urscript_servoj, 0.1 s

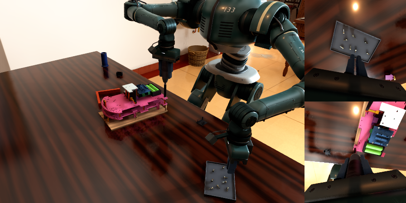R joints 93 24 -94 110 -88 87 66, 381 -38 195, 0 0 -100, 34 -94 0, 32. L joints 48 57 -55 80 -111 85 -27, 486 409 50, 0 0 -100, -70 -72 0, 7. Torso joints 390. Base. Camera 1031 685 634, -53 -67 -51, -78 62 0
servoj([1.6232, 0.4162, -1.6344, 1.9209, -1.5378, 1.5107, 1.1565]) # right
rq_move(182) # right
servoj([0.8448, 0.9870, -0.9566, 1.3884, -1.9345, 1.4824, -0.4739]) # left
rq_move(238) # left
set_torso([0.390])
set_base([0.000, 0.000, 0.0000])

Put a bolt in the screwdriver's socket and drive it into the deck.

servoj([1.6213, 0.4160, -1.6359, 1.9202, -1.5403, 1.5091, 1.1561]) # right
rq_move(254) # right
rq_move(235) # left
